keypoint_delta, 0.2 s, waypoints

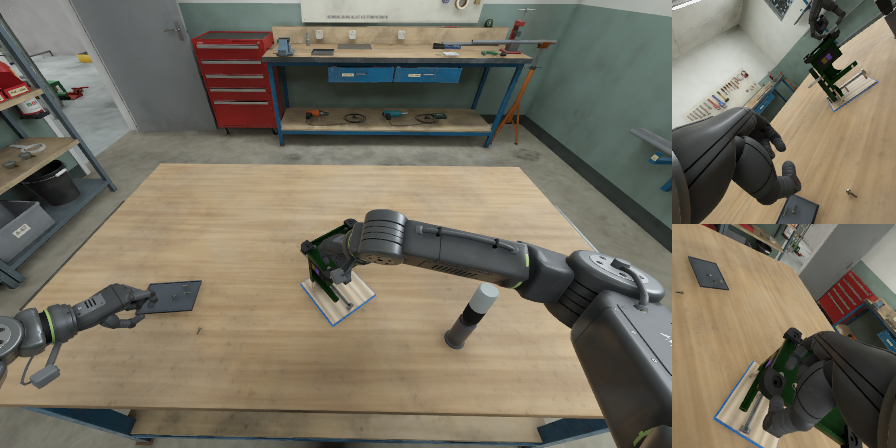R -5 462 336, -5 100 -3, -59 -1 81, 22, tips 13 15 90, 14 62 91, 5 37 55, -8 35 48, -18 35 44. L -387 508 269, 27 91 33, -58 42 -69, 6, tips 15 -26 91, 15 -53 92, 5 -36 62, -8 -34 55, -18 -33 50. Base. Camera 670, 0 69 72, 100 0 0

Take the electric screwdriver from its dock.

R516479501484498485480497493t500499500i499503500m500500506r500500504l500499504 L500500500503498503498502497t500500500i500500500m500500500r500500500l500500500 B500500500
